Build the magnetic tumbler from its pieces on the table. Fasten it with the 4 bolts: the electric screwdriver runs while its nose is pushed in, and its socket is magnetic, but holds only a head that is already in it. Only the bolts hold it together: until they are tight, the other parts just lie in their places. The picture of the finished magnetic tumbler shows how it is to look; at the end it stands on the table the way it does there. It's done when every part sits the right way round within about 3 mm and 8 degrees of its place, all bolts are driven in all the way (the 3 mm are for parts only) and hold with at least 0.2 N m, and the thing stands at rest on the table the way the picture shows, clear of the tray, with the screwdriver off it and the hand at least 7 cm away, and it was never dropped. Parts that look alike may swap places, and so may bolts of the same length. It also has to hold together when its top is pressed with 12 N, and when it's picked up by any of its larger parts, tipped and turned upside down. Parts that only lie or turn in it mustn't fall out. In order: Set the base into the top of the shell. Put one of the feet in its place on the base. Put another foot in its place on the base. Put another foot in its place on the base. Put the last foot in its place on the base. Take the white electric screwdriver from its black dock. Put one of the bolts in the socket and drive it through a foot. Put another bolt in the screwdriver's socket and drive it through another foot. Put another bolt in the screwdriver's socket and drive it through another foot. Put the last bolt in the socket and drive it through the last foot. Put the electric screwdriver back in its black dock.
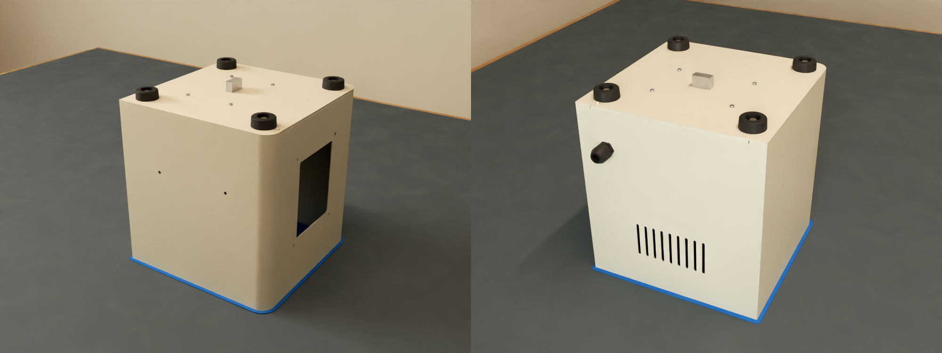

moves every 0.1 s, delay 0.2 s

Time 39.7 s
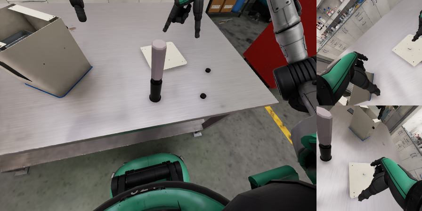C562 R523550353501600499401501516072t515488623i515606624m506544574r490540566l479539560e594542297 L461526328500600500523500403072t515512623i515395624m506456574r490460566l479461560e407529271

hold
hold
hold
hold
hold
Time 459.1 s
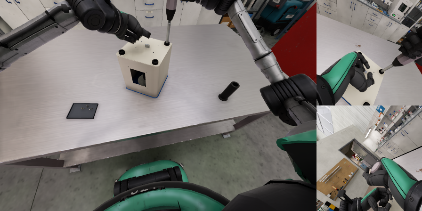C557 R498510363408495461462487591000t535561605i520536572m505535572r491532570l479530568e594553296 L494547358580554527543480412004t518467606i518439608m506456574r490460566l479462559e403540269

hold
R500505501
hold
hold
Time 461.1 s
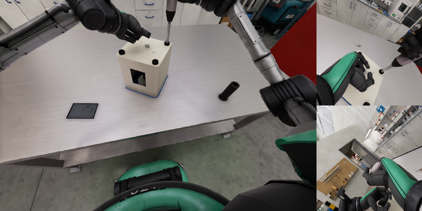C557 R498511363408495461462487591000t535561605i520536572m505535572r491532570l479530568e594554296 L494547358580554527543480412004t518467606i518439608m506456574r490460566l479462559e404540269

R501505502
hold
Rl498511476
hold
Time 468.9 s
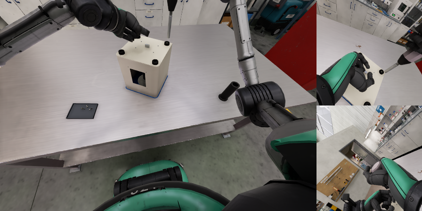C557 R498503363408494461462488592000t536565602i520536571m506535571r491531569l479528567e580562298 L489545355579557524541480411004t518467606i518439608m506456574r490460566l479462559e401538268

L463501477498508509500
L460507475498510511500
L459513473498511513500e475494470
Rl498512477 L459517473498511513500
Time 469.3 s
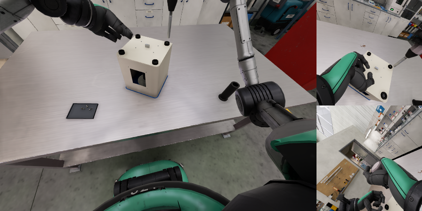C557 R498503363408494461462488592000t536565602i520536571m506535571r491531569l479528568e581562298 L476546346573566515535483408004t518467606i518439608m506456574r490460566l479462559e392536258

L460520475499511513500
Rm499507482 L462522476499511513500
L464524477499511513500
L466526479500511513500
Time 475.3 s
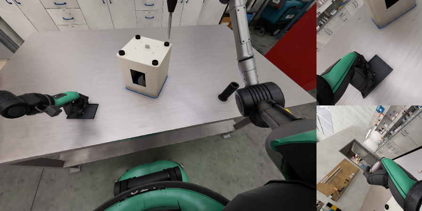C557 R498504363408494461462488592000t536565602i520536571m506535571r491531569l479528567e580562299 L420609310508600499476501403004t518467606i518440607m506456574r490460566l479462559e376537213

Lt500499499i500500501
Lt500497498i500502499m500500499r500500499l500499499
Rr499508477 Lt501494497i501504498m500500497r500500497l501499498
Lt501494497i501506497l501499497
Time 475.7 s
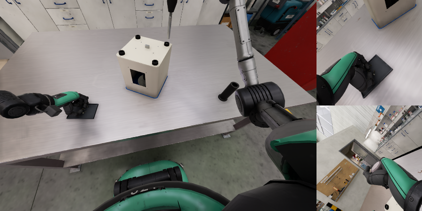C557 R498504363408494461462488592000t536565602i520536571m505535571r491531569l479528567e580562299 L420609310508600499476501403002t518466606i518441607m506456574r490460566l479461559e376537213

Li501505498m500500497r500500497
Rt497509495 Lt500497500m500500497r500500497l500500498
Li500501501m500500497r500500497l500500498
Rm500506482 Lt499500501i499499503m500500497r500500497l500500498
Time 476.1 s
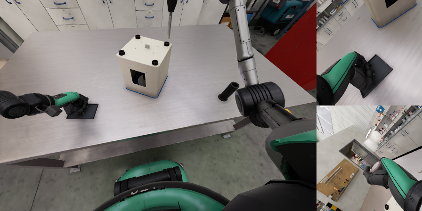C557 R498504363408494461462488592000t536565602i520536571m505535571r491531569l479528567e581562299 L420610310508600498477500403000t518460604i520446604m507456569r490460561l479460556e376537213

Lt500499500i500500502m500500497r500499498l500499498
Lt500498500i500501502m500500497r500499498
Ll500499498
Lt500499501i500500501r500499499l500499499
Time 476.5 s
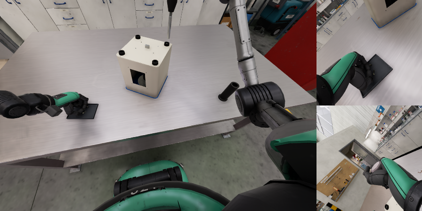C557 R498504363408494461462488592000t536565603i520536571m506535571r491531569l479528567e581562299 L420610310508600498477500403000t518460605i519446606m507456565r490459559l479459553e376537213

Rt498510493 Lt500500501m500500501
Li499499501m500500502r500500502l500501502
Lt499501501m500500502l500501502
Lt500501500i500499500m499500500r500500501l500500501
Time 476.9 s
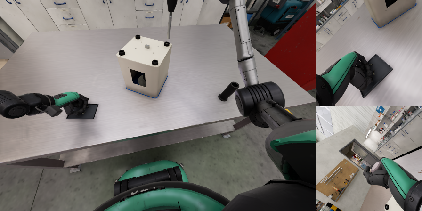C557 R498504363408494461462488592000t536565602i520536571m506535571r491531569l479528567e580562299 L420609310508600498477500403000t518460605i519446606m507456566r490458559l478459553e376537213

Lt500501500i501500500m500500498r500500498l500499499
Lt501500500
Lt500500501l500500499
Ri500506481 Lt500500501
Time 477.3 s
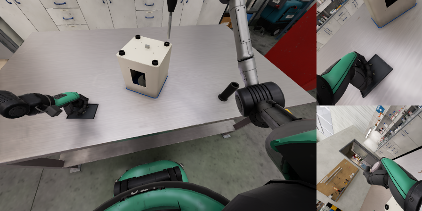C557 R498504363408494461462488592000t536565602i520536571m506535571r491531569l479528567e581562298 L420610310508600498477500403000t518460605i520446606m506456565r490459558l478459553e376537213

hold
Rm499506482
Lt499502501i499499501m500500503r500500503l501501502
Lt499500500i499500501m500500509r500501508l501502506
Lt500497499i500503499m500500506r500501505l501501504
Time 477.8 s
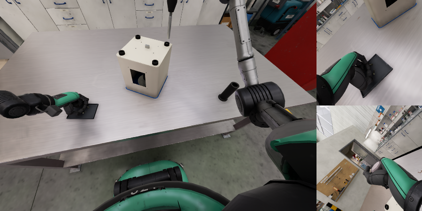C557 R498504363408494461462488592000t536565602i520536571m505535571r491531569l479528567e580562299 L420610310508600498477500403000t518460605i520446606m507456565r490459559l478459553e376537213

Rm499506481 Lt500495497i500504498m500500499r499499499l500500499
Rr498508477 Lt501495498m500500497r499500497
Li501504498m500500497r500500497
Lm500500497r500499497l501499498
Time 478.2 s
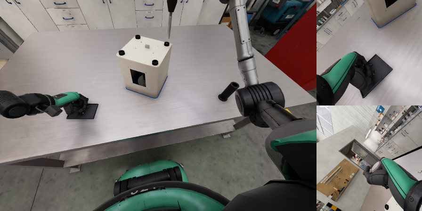C557 R498504363408494461462488592000t536565602i520536571m505535571r491531569l479528567e580562299 L420609310508600498476500403000t518460605i519447606m507456569r490459561l479460555e376537213

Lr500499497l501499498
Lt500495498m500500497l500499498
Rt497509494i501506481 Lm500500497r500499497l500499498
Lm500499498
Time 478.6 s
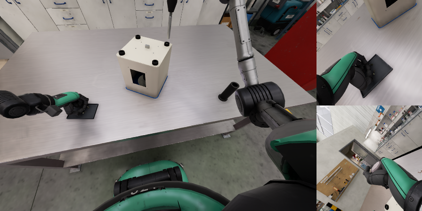C557 R498504363408494461462488592000t536565602i520536571m505535571r491531569l479528567e581562298 L420609310508600498477500403000t518460605i520447606m507456566r490458558l479459553e376537213

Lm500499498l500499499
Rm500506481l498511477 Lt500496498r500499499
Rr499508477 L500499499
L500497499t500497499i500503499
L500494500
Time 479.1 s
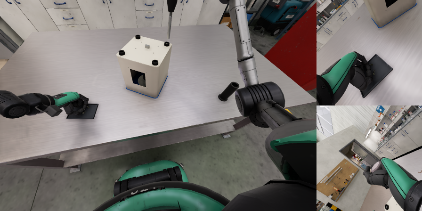C557 R498504363408494461462488592000t536565602i520536571m505535571r491531569l479528567e581562299 L420609310508600498477500403000t518460605i520447606m507455563r490457556l478458551e376537213

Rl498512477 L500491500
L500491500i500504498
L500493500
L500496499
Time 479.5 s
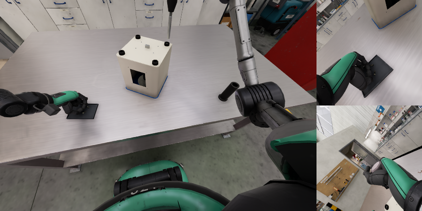C557 R498504363408494461462488592000t536565602i520536571m506535571r491531569l479528567e581562298 L420607310508600498477500403000t518460605i519447607m507455563r490457556l478458551e376537213

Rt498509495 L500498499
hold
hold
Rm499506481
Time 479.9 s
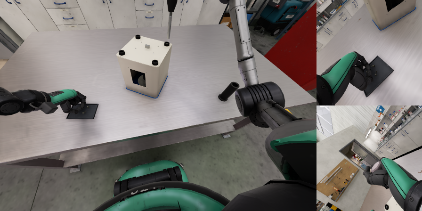C557 R498504363408494461462488592000t536565603i520536571m505535571r491531569l479528567e581562298 L420605310508600498477500403000t518460605i519447607m507455563r490457556l478458551e376536212

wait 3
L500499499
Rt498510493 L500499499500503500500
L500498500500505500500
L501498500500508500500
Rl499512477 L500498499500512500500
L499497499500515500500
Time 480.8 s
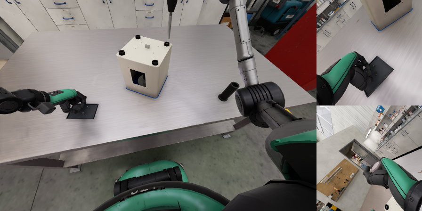C557 R498504363408494461462488592000t536565602i520536571m505535571r491531569l479528567e581562298 L420605310508600497467499406000t518460605i519447607m507455563r490457556l478458551e376536213

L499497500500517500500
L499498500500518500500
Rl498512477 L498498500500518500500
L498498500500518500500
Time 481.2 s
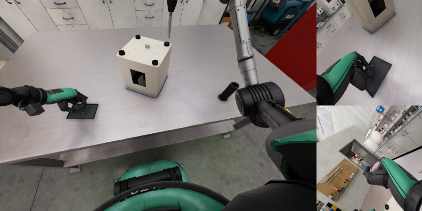C557 R498504363408494461462488592000t536565602i520536571m505535571r491531569l479528567e581562298 L419604310506600495445499417000t518460605i519447607m507455563r490457556l478458551e376537215

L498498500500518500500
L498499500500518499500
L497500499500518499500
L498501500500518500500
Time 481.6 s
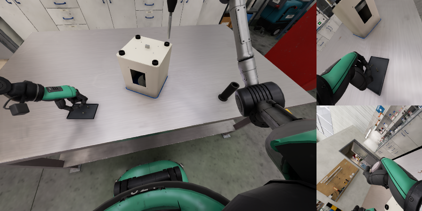C557 R498504363408494461462488592000t536565602i520536571m505535571r491531569l479528567e581562298 L418604310506600493424500435000t518460605i519447607m507455563r490457556l478458551e377539219

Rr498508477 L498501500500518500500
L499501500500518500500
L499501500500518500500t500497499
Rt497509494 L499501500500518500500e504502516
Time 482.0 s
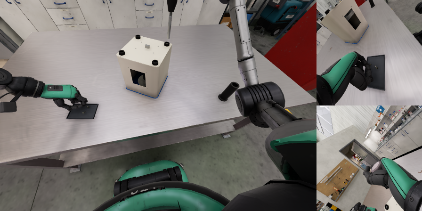C557 R498504363408494461462488592000t536565602i520536571m505535571r491531569l479528567e581562298 L418604310504600492411500454000t518460605i519447607m507455562r490457556l478458551e378542224

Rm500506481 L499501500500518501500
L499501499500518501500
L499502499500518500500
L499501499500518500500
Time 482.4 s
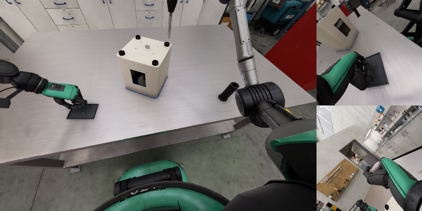C557 R498504363408494461462488592000t536565602i520536571m506535571r491531569l479528567e581562298 L417605310501600492401500484000t518460606i519447607m507455563r490457556l478458551e380544231

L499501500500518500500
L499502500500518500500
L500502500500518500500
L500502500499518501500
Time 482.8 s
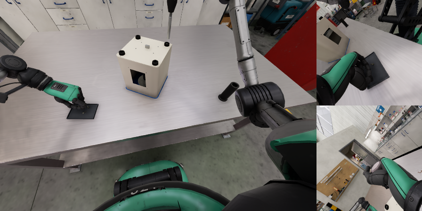C557 R498504363408494461462488592000t536565602i520536571m506535571r491531569l479528567e581562298 L416606310500600492401501511000t518460606i519447607m507455562r490457556l478458551e383546238

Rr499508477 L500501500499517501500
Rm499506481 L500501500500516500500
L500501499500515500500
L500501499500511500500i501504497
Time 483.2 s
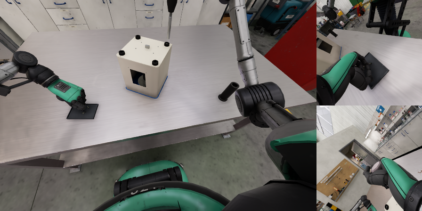C557 R498504363408494461462488592000t536565602i520536571m505535571r491531569l479528567e581562298 L416607310498600492406501535000t518460606i519447607m507455563r490457556l478458551e386548245

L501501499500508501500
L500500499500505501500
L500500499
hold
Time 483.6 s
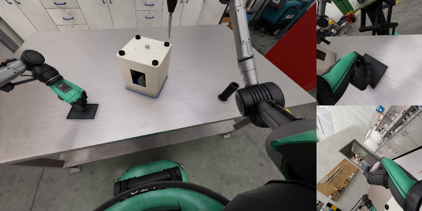C557 R498504363408494461462488592000t536565602i520536571m505535571r491531569l479528567e581562298 L416607310496600492411500545000t518460606i519447607m507455563r490457556l478458551e388548247

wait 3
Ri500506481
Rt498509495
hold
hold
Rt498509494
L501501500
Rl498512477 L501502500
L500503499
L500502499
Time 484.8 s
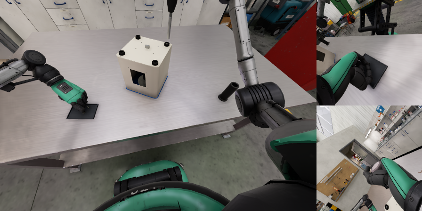C557 R498504363408494461462488592000t536565602i520536571m505535571r491531569l479528567e581562298 L416608310496600492411500545000t518460606i519447607m507455563r490457556l478458551e388548248

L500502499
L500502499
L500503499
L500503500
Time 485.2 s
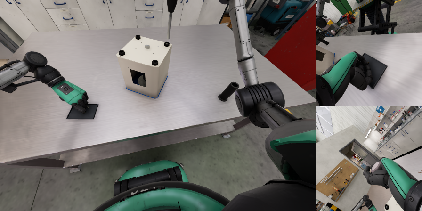C557 R498504363408494461462488592000t536565602i520536571m505535571r491531569l479528567e581562298 L416609310496600492411500545000t518460606i519447607m507455563r490457556l478458551e388549247

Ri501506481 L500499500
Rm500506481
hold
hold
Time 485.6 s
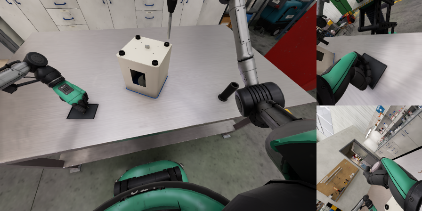C557 R498504363408494461462488592000t536565602i520536571m505535571r491531569l479528567e581562298 L416609310496600492411500545000t518459605i519447607m507455563r490457556l478458551e388549248

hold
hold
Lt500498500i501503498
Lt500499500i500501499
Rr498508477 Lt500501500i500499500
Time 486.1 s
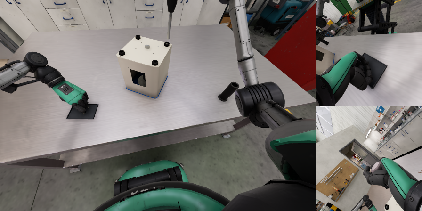C557 R498504363408494461462488592000t536565602i520536571m506535571r491531569l479528567e581562298 L416609310496600492411500545000t518459605i519447607m507455563r490457556l478458551e388549248

Rt497509494 Lt500502500
Lt500503500i500498500
Lt500505500i499495500m500501502r500501502l500501501
Lt500505500i499495500m500501506r500502504l500502503
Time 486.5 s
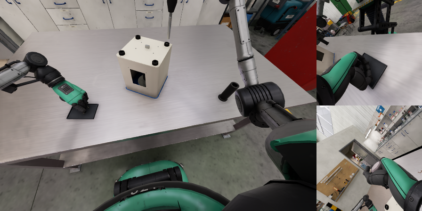C557 R498504363408494461462488592000t536565602i520536571m506535571r491531569l479528567e581562298 L416609310496600492411500545000t518461606i519445607m507455563r490457556l478458551e388549247

Lt500504501i499496501r500503505l501502506
Lm500500506r500501506l500501503
Lm500500506l500500502
Rm499506481 Li500499500m500500502r500499503l500500502
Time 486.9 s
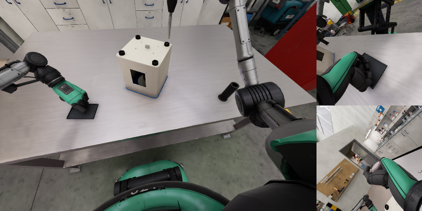C557 R498504363408494461462488592000t536565602i520536571m506535571r491531569l479528567e581562298 L416609310496600492411500545002t518466606i518441607m507456568r490460561l479460555e388549247

Rt498509494 L500498499t500501500i500499500m499500502r500500502
L500495499
L500493500m500500502l500500501
L500493500r500500501l500500501
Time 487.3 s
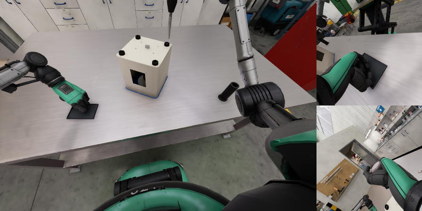C557 R498504363408494461462488592000t536565602i520536571m505535571r491531569l479528567e581562298 L416608309496600492411500545003t518466606i518439608m506457572r490459565l478460558e388549247

hold
L500498499m500500501l501501501
Rr499508477 Ll501501501
hold
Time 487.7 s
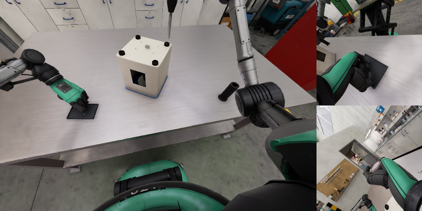C557 R498504363408494461462488592000t536565602i520536571m505535571r491531569l479528567e581562298 L416607310496600492411500545004t517467606i518439608m507457574r490459566l479461559e387548247

hold
hold
hold
hold
hold
hold
hold
hold
hold
hold
Rt497509495
hold
hold
hold
hold
hold
hold
hold
Rm500506480
hold
hold
Rt498509493
hold
Rl499512477
hold
Rm499506481
hold
Rt498508495r498508477l498512477
hold
hold
hold
hold
hold
hold
Ri500506482
hold
hold
hold
hold
hold
hold
hold
Rt497509495
Rr499508477
hold
hold
hold
hold
Ri501506481
hold
hold
hold
Rl498512477
hold
hold
hold
hold
hold
hold
hold
hold
hold
Rt498509494
Rm500506482
hold
hold
hold
hold
hold
hold
hold
hold
hold
hold
hold
hold
Rm499506482
hold
hold
hold
hold
hold
hold
hold
hold
hold
Rr498508477
hold
hold
hold
hold
hold
hold
hold
hold
hold
hold
hold
Rl499512477
hold
hold
Rr499508477
Rl498512477
hold
hold
hold
hold
hold
hold
hold
hold
hold
hold
hold
hold
Rm500507482
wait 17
Ri501506482
Rm499507482
hold
hold
hold
hold
Rr498508477
hold
hold
hold
hold
hold
hold
hold
hold
hold
hold
hold
hold
hold
hold
hold
Rr499508477
hold
hold
hold
hold
hold
Ri500506481
hold
hold
hold
hold
hold
hold
hold
hold
Rm500507483
R500497499i501506481 L500499500
R500496499 L500498500500499500500
R500495498 L500497500500496500500
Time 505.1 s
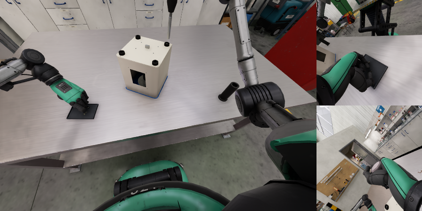C557 R498504363408494461462488592000t536565602i520536571m506535571r491531569l479528567e580562298 L416607310496600492411500545004t517467606i518439608m506457574r490459566l479461559e387548247

R500493497501500500500 L500496499500492500500
R500490495501500501500 L500495499500486500500
R500488493501500502500 L500494500500481500500
R500487491501500502500 L499494500499477500500
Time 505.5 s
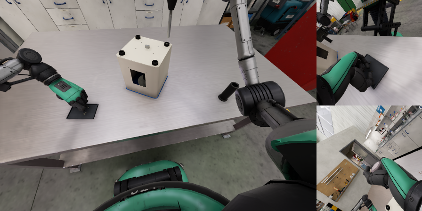C557 R498501362408493461462487592000t536565602i520536571m506535571r491531569l479528567e580562299 L416605310497600491406500534004t517467606i518439608m506457574r490459566l479461559e386548245

R500487488501499502500 L499493499499475500500
R500487485501499503500 L500493499500473500500
R499487482501499503500m499506482 L500494499500473500500
R498487480502500504500 L500493500499473499500e490490477
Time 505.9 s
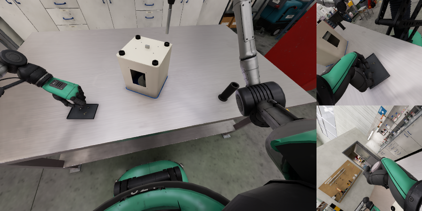C557 R498495357409488460462485591000t536565602i520536571m506535571r491531569l479528567e581562298 L416602310500599490400499492004t517467606i518439608m506457574r490459566l479461559e382546236

R498488477502500505500 L500493499499473499500
R499491475502499505500 L500494499500472499500
R499493474502499505500 L500494499500472500500
R499495474502499505500 L500493499499473500500
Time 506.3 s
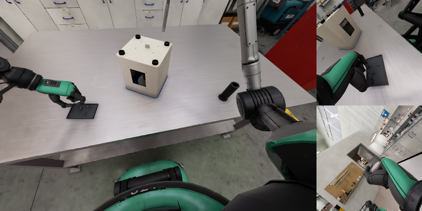C557 R497491347410482459463480591000t536565602i520536571m505535571r491531569l479528567e583565295 L417600309505599489412500453004t517467606i518439608m506457574r490459566l479461559e378542226

R499497475502499505500 L499493499500473499500
R498499475501499505500 L500494499500473499500
R498501475502499505500 L500495499500473499500
R498503475502499505500 L501497499500473499500
